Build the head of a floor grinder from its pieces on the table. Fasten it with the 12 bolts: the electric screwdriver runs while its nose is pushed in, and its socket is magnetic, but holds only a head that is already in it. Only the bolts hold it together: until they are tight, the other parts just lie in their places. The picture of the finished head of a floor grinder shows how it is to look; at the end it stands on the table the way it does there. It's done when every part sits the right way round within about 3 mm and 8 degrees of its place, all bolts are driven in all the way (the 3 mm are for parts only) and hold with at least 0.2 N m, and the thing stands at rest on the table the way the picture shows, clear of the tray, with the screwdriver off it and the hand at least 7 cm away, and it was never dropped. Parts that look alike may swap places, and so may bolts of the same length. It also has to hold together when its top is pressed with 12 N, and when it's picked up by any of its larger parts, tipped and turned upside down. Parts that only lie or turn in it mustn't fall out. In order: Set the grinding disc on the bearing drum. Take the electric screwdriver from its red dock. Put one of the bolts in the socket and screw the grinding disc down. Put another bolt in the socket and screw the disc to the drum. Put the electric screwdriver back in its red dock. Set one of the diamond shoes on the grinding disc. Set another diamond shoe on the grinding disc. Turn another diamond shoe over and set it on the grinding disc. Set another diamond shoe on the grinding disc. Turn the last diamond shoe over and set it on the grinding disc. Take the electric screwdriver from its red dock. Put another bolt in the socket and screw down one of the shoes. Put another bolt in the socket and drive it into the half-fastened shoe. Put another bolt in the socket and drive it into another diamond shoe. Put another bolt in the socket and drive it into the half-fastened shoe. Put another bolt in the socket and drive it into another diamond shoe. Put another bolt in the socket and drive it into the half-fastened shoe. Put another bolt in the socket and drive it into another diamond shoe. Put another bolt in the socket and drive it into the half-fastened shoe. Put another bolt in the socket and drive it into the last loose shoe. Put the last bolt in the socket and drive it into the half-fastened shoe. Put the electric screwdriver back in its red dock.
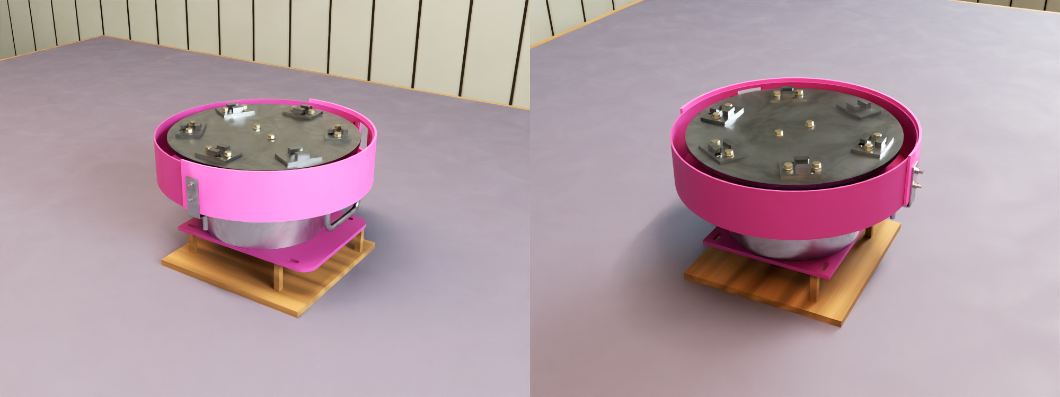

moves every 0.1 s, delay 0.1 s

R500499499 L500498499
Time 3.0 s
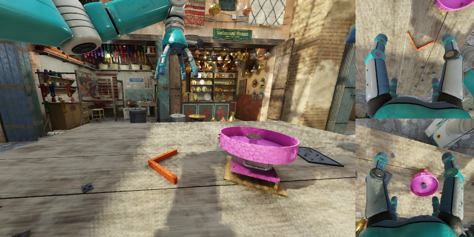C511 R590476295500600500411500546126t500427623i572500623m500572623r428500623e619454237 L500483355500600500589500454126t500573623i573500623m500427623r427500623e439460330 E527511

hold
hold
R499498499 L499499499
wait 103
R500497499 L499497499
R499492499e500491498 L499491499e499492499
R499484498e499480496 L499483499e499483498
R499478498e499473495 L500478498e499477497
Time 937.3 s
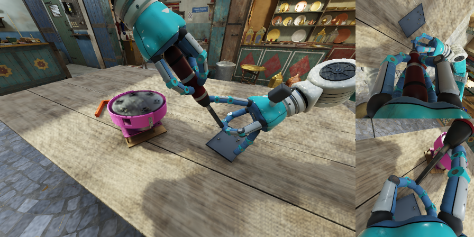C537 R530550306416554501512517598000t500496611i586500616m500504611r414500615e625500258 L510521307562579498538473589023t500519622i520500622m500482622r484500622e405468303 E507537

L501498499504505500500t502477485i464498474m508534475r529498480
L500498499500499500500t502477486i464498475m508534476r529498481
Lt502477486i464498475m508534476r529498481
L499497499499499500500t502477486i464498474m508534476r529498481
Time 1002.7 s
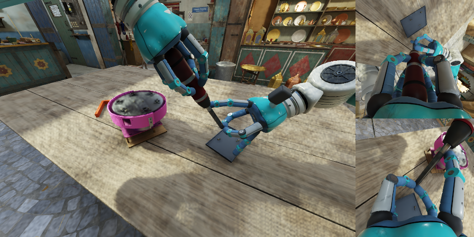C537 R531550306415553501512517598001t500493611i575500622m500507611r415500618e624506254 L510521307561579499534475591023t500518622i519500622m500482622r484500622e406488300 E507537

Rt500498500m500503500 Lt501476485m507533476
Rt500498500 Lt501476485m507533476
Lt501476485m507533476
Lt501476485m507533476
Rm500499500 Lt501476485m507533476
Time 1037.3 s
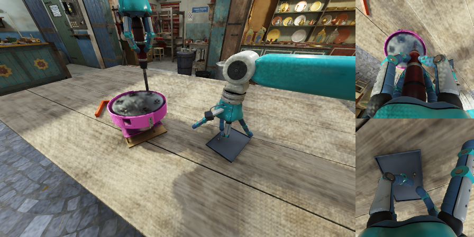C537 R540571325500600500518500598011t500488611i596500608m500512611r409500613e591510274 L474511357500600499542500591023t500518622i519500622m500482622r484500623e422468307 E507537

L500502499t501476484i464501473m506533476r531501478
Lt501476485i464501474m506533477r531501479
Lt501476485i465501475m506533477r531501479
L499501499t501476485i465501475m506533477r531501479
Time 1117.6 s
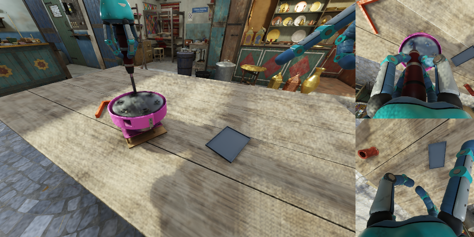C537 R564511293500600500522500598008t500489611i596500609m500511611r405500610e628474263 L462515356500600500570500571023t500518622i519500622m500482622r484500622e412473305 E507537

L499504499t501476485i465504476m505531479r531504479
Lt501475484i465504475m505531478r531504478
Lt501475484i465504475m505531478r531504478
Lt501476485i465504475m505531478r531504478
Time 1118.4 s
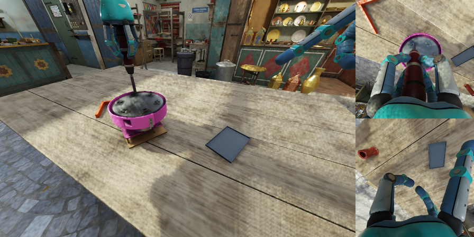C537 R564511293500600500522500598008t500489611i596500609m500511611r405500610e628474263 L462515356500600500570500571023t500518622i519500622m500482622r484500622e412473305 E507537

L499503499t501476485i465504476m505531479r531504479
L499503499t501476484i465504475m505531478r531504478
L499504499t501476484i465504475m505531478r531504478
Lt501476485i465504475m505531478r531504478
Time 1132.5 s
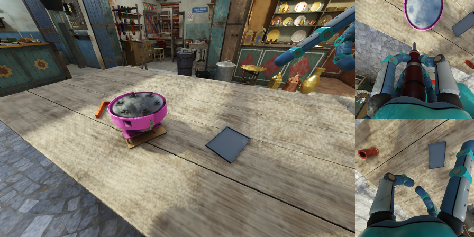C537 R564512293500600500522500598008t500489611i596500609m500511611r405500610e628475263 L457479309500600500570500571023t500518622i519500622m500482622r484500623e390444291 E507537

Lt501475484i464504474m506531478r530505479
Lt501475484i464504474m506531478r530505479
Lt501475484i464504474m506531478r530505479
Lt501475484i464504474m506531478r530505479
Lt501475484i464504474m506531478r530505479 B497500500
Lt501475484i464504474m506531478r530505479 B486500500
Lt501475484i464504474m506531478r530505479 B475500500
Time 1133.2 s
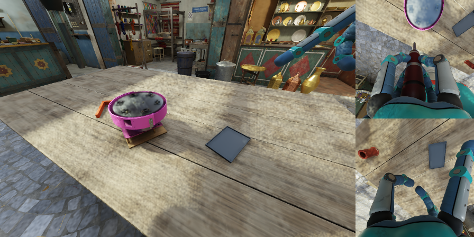C537 R564512293500600500522500598008t500489611i596500609m500511611r405500610e628474263 L457479309500600500570500571023t500518622i519500622m500482622r484500623e390444291 E507537

Lt501475484i464504474m506531478r530505479 B473500499
Lt501475484i464504474m506531478r530505479 B481500499
L501499504t501475484i464504474m506531478r530505479 B492500498
R503501504499501500500 L503500507t501475484i464504474m506531478r530505479 B498500492
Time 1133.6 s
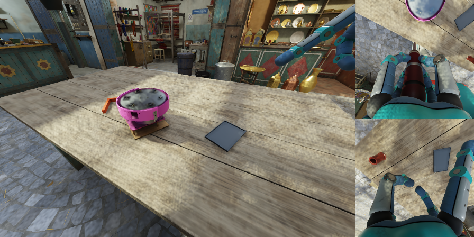C537 R564512294500600501522499598008t500489611i596500609m500511611r405500610e628475265 L457479309500600501570499571023t500518622i519500622m500482622r484500623e390444293 E507537

R505499497500502500500 L506498504500502500500t501475484i464504474m506531478r530505479 B499500483
R509497488501503500500 L511496499500503500500t501475484i464504474m506531478r530505479 B499500473
R511498487500504500500 L514496500500504500500t501475484i464504474m506531478r530505479 B500499466
R512500491499504500500 L515499505500504500500t501475484i464504474m506531478r530505479 B500497457
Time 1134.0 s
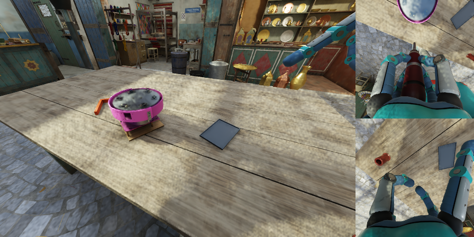C537 R567512291500600501525499597008t500489611i596500609m500511611r405500610e630474263 L461479310500600500573500569023t500518622i519500622m500482622r484500623e391445292 E507537

R513499493500504500500 L516499507500504500500t501475484i464504474m506531478r530505479 B500497448
R512498490500504500500 L515497503501504500500t501475484i464504474m506531478r530505479 B501496442
R511498489500503500500 L513496501501503500500t501475484i464504473m506531478r530505479 B501494438
R511499493500502500500 L513498502500502500500t501475484i464504473m506531478r530505479e511496504 B500491435
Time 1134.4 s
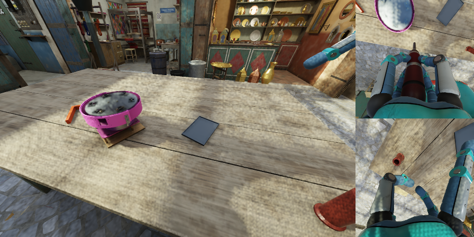C537 R572512287500600500531500595008t500489611i596500609m500511611r405500610e634473258 L467479312500600501577500564023t500518622i519500622m500482622r484500623e397445294 E507537

R510499494500502500500 L512499502500502500500t501475484i464504474m506531478r530505479 B500489430
R509498493500502500500 L511498500500502500500t501475484i464504474m506531478r530505479 B500487426
R509498494500502500500 L511497500500502500500t501475484i464504474m506531478r530505479 B499484426
R508499496 L509497499t501475484i464504474m506531478r530505479 B499481425
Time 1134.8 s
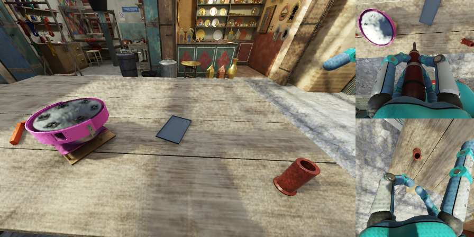C537 R577512284500600500534500594008t500489611i596500609m500511611r405500610e637472253 L473479313500600500579500562023t500518622i519500622m500482622r484500623e401444295 E507537

R508499497 L508498498t501475484i464504473m506531478r530505479 B500478424
R507498497 L508498499t501475484i464504474m506531478r530505479 B500476424
R506498498 L506497499t501475484i464504474m506531478r530505479 B501473427
R504499499 L503497497t501475484i464504473m506531478r530505479 B502470428
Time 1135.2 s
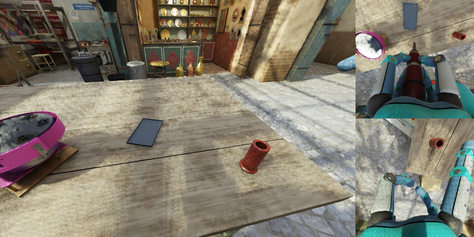C537 R580512283500600500534500594008t500489611i596500609m500511611r405500610e639470249 L476479312500600500579500561023t500518622i519500622m500482622r484500623e405443297 E507537

R504499500 L503498497t501475484i464504474m506531478r530505479 B503468431
R503498502500499500500 L502498498500499500500t501475484i464504474m506531478r530505479 B505465437
R500498505500498500500 L498498497500497500500t501475484i464504474m506531478r530505479 B506463448
R495499509500496500500 L492498495500496500500t501475484i464504473m506531478r530505479 B506461464
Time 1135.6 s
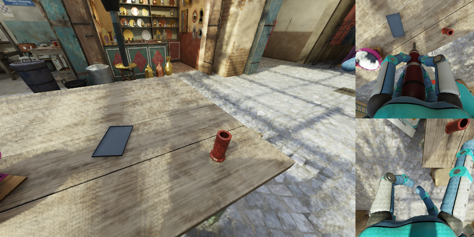C537 R581512284500600500533500594008t500489611i596500609m500511611r405500610e640470248 L477479311500600500578500562023t500518622i519500622m500482622r484500623e405443297 E507537

R490499513500494500500 L485498494500495500500t501475484i464504474m506531478r530505479 B505459477
R489498513500495500500 L485497493500495500500t501475484i464504474m506531478r530505479 B504458480
R494498508500496500500 L491497494500496500500t501475484i464504474m506531478r530505479 B503457484
R497498504500497500500 L495497495500497500500t501475484i464504474m506531478r530505479 B502455489
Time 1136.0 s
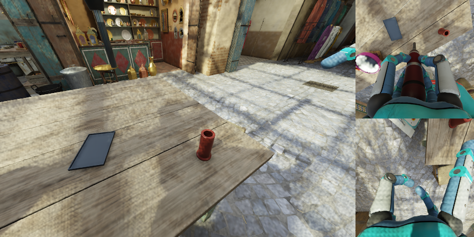C537 R578512289500600500526500596008t500489611i596500609m500511611r405500610e638472250 L472479309500600500574500568023t500518622i519500622m500482622r484500623e403443297 E507537

R496498503500498500500 L494497494500498500500t501475484i464504474m506531478r530505479 B502455493
R495498503501498500500 L494498495501498500500t501475484i464504474m506531478r530505479
R496499503 L496498497t501475484i464504474m506531478r530505479
R496499503500499500500 L496498497500499500500t501475484i464504474m506531478r530505479
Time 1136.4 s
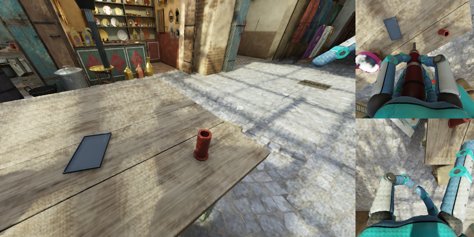C537 R576512291500600501523500597008t500489611i596500609m500511611r405500610e636473252 L470479308500600501571500570023t500518622i519500622m500482622r484500623e400443297 E507537

R497498502 L496498497t501475484i464504474m506531478r530505479
R499498500500499500500 L498498498500499500500t501475484i464504474m506531478r530505479
Lt501475484i464504474m506531478r530505479
R501499498 L501497499t501475484i464504474m506531478r530505479
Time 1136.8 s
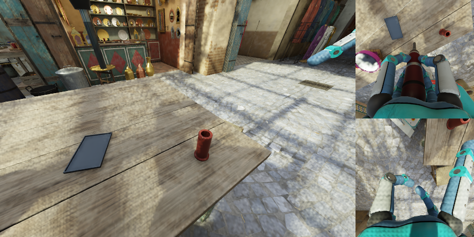C537 R576512292500600500522500598008t500489611i596500609m500511611r405500610e635473254 L469479307500600500570500571023t500518622i519500622m500482622r484500623e399443296 E507537

L501498500t501475484i464504474m506531478r530505479
Lt501475484i464504474m506531478r530505479
Lt501475484i464504474m506531478r530505479
Lt501475484i464504474m506531478r530505479 B500500500
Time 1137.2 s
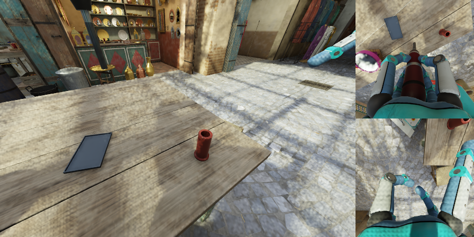C537 R576512292500600500522500598008t500489611i596500609m500511611r405500610e635473253 L469479307500600500570500571023t500518622i519500622m500482622r484500623e399443296 E507537

R500499499 Lt501475484i464504474m506531478r530505479
Lt501475484i464504474m506531478r530505479
Lt501475484i464504474m506531478r530505479
Lt501475484i464504474m506531478r530505479
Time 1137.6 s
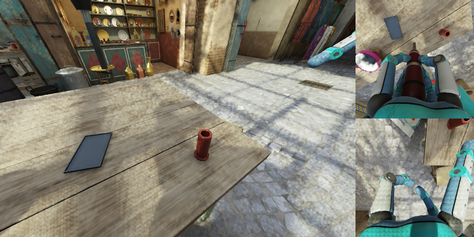C537 R576512292500600500522500598008t500489611i596500609m500511611r405500610e636473254 L469479307500600500570500571023t500518622i519500622m500482622r484500623e399443296 E507537

Lt501475484i464504474m506531478r530505479
Lt501475484i464504474m506531478r530505479
R500496499 L504501499t501475484i464504474m506531478r530505479
R500494499e500493500 L509506499t501475484i464504474m506531478r530505479
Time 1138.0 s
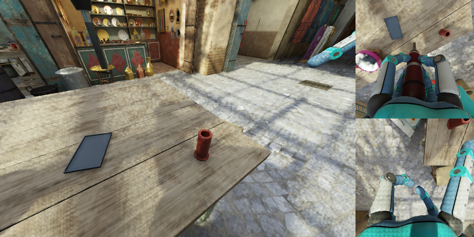C537 R576512292500600500522500598008t500489611i596500609m500511611r405500610e635473253 L469479307500600500570500571023t500518622i519500622m500482622r484500623e399443296 E507537

R501492499 L519513500t501475484i464504474m506531478r530505479
R503491499e502488497 L531519500t501475484i464504474m506531478r530505479
R508494499 L540524501t501475484i464504474m506531478r530505479
R512498498 L545527502500500500500t501475484i464504474m506531478r530505479
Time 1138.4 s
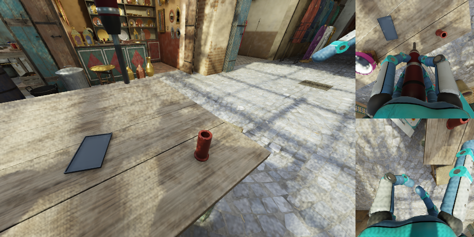C537 R577510292500600500522500598008t500489611i596500609m500511611r405500610e636470253 L480488308499600500570500571023t500518622i519500622m500482622r484500623e407446300 E507537

R515500497 L548529502t501475484i464504474m506531478r530505479
R517501497 L550530503500500499500t501475484i464504474m506531478r530505479
R518502497 L548530503t501475484i464504474m506531478r530505479
R518502498 L546530502t501475484i464504474m506531478r530505479
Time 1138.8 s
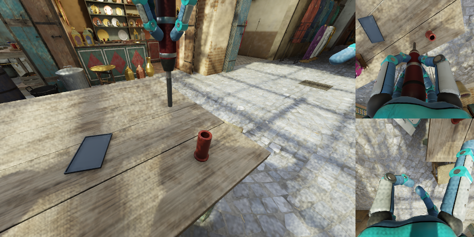C537 R584511291500600500522500598008t500489611i596500609m500511611r405500610e639469247 L501502309500600499570501571023t500518622i519500622m500482622r484500623e426452306 E507537

R516502498 L543527501500500500500t501475484i464504474m506531478r530505479
R514502498 L540524501t501475484i464504474m506531478r530505479
R510501498 L531518501500500499500t501475484i464504474m506531478r530505479
R507499498 L519511500t501475484i464504474m506531478r530505479
